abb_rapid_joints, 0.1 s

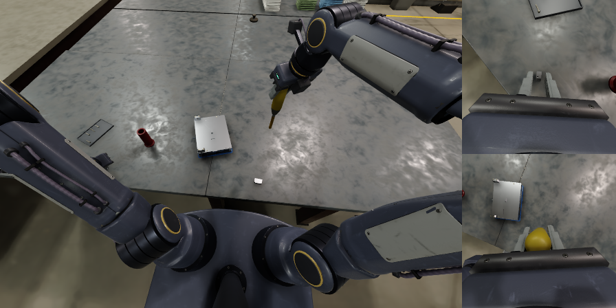R joints -30 12 -4 91 -17 62 -1, 478 -92 340, 35 20 -91, 48 -88 0, 34. L joints 35 24 -32 119 -39 -19 27, 311 592 43, 42 45 -79, 73 -69 0, 24. Torso joints 453. Base. Camera 39 8 691, 51 5 -86, 11 -99 0
T_ROB_R: MoveAbsJ [-29.5,12.0,-4.3,91.0,-16.8,61.9,-0.9], vmax, fine, tool0;
T_ROB_R: g_MoveTo 34.2;
T_ROB_L: MoveAbsJ [34.6,23.9,-31.9,119.1,-38.7,-19.4,26.9], vmax, fine, tool0;
T_ROB_L: g_MoveTo 24.0;
Set_torso [453.2];
Set_base [0.0,0.0,0.0];

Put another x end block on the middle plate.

T_ROB_R: MoveAbsJ [-29.6,12.0,-4.2,90.8,-16.8,62.1,-0.9], vmax, fine, tool0;
T_ROB_R: g_MoveTo 0.4;
T_ROB_L: MoveAbsJ [36.3,26.4,-31.4,118.7,-39.5,-22.1,26.7], vmax, fine, tool0;
